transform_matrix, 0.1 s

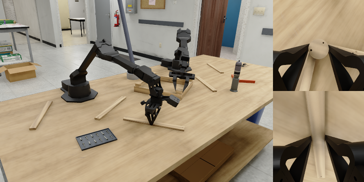R 591 -358 15, 0 0 -100, -51 86 0, 28. L 478 -37 57, 30 -50 -81, -84 -54 2, 39. Camera 1199 -961 512, -71 59 -37, 64 77 0
right matrix: -0.861 -0.508 0.001 0.591 -0.508 0.861 0.001 -0.358 -0.002 0.000 -1.000 0.015; gripper: 0.028
left matrix: 0.445 -0.844 0.298 0.478 -0.679 -0.535 -0.503 -0.037 0.584 0.022 -0.811 0.057; gripper: 0.039

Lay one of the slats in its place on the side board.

right matrix: -0.861 -0.509 0.000 0.591 -0.509 0.861 0.001 -0.358 -0.001 0.000 -1.000 0.015; gripper: 0.018
left gripper: 0.054
